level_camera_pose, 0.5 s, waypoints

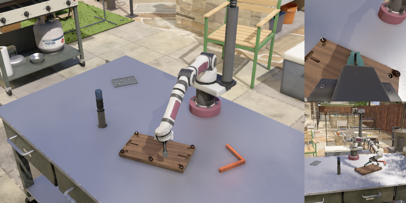R 19 1061 1406, 0 66 75, 100 3 -3, 6. Camera 1114, -2 52 85, 100 3 0
R505765602500566575600503497006

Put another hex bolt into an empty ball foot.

R505764601501566575600502497000
